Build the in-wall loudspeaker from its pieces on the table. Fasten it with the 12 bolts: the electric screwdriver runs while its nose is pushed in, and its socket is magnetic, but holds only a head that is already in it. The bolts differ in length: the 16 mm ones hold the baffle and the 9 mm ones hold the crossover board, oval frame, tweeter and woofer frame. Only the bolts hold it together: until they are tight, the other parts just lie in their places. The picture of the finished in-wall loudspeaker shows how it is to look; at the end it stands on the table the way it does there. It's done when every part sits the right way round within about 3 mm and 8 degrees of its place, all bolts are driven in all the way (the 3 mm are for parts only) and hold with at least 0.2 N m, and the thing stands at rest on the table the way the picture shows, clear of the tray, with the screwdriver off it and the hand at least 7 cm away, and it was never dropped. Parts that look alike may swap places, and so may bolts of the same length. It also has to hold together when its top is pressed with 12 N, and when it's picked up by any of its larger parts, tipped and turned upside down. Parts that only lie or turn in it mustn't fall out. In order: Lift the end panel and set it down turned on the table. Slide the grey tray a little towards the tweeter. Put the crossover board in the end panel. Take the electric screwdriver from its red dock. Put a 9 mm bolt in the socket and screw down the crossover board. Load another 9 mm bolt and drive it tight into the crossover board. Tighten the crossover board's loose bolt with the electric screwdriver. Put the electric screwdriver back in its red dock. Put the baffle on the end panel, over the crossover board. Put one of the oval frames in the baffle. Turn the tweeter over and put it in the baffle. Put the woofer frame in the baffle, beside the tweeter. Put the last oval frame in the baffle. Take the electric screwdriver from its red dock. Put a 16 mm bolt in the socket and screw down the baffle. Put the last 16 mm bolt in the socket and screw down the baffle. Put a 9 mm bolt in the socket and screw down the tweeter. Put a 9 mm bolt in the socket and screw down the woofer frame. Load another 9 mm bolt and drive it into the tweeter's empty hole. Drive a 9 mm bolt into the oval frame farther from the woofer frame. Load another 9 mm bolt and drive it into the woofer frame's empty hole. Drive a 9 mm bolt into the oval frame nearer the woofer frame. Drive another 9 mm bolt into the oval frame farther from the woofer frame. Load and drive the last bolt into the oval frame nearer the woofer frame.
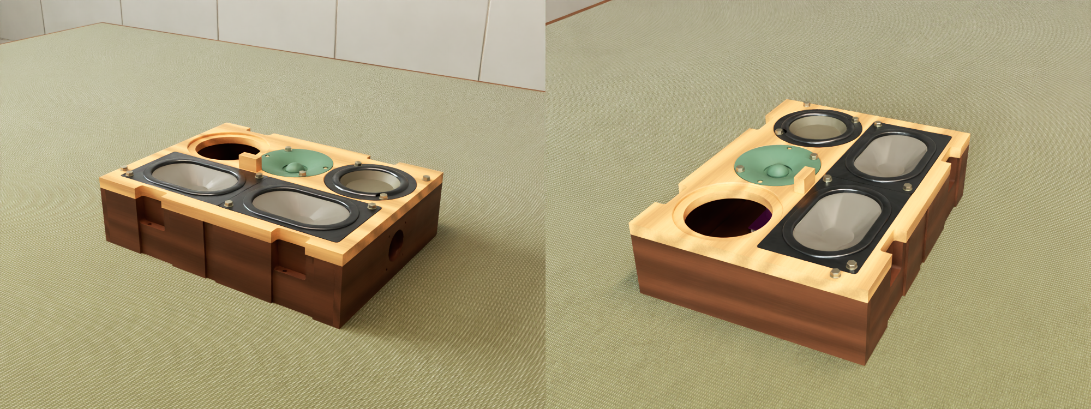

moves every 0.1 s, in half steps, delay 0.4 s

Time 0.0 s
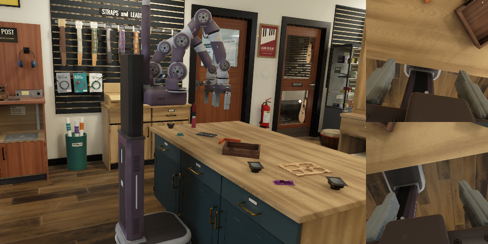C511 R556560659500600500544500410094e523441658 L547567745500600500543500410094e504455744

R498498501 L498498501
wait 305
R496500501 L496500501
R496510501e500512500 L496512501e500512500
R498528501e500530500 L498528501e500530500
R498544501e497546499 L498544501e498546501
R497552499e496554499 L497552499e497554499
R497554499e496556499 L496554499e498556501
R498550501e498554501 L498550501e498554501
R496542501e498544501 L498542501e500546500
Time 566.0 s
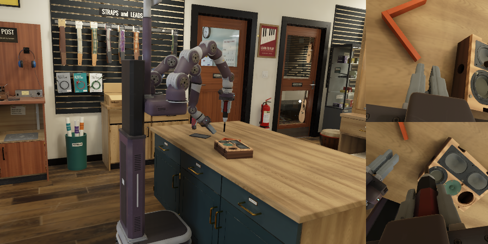C511 R574579738499600501588502453032e536477702 L559620759569572507536475410011e518509755

R509510490500504500500 L485516556473446526500
R506512494 L485514556474446524500
R505512496 L483514556477444525500
R502512495499502498500 L485514554479444524500
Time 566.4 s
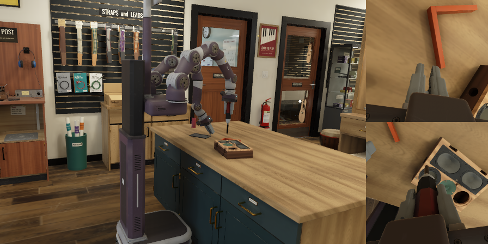C511 R579581734500600500586500450032e538478701 L557624772551585511570467437011e518505763

R502512495 L486514551480442522500
R501510496 L488512551481440519500
R499506498 L488512551484440516500
R497506499 L488514546489438510500
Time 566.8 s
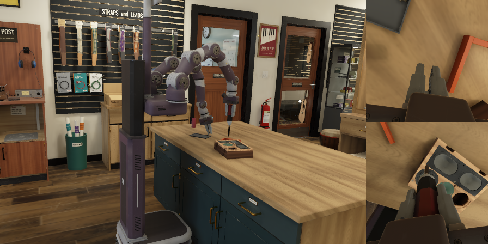C511 R581584733500600500585500448032e540480701 L554627784529595510593474476011e518505771

R497506499 L489516542492436507500
R497504499 L490516539493436504500
R497502499 L492514539493438504500
L494514538494440506500
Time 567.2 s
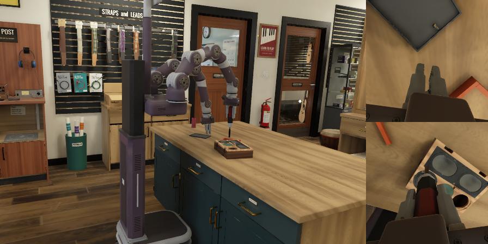C511 R582587733500600500585500447032e541482701 L552630795512599505597487521011e518510779

L493512534496446506500
L493510528498454505500
L496506520499466503500
L496504514499476503500
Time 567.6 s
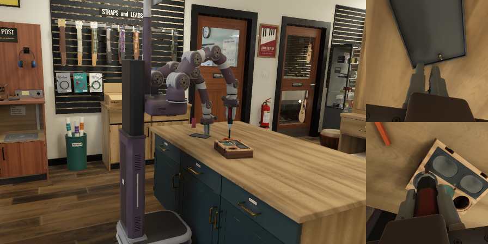C511 R582589733500600500585500447032e542483702 L550634803506600503581493558011e517515785

L496502508500486500500
L499500503500494500500
hold
hold
